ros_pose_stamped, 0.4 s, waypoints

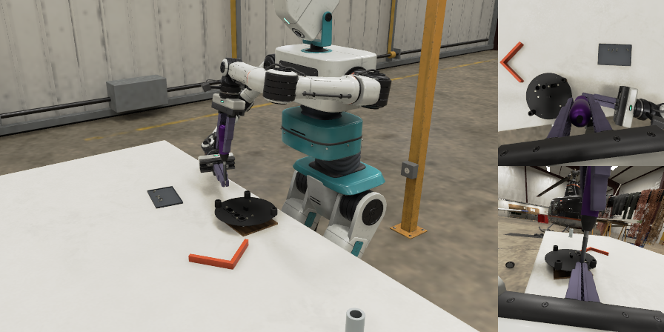R 369 -102 77, 29 95 -14, 96 -29 -1, 2. L 375 -92 210, 18 1 -98, 5 -100 -1, 33. Base. Camera 1081 1237 751, -48 -79 -38, -85 52 -2
right_pose: {position: {x: 0.3691, y: -0.1020, z: 0.0767}, orientation: {x: -0.608, y: -0.447, z: -0.526, w: 0.393}}
right_gripper: {position: 0.0019}
left_pose: {position: {x: 0.3751, y: -0.0920, z: 0.2097}, orientation: {x: -0.996, y: -0.023, z: -0.088, w: 0.005}}
left_gripper: {position: 0.0333}
base: {forward: 0.0000, left: 0.0000, turn_left: 0.000}

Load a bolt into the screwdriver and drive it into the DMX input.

right_pose: {position: {x: 0.3681, y: -0.1023, z: 0.0765}, orientation: {x: -0.608, y: -0.445, z: -0.528, w: 0.392}}
right_gripper: {position: 0.0119}
left_pose: {position: {x: 0.3744, y: -0.0917, z: 0.2093}, orientation: {x: -0.996, y: -0.025, z: -0.089, w: -0.001}}
left_gripper: {position: 0.0231}
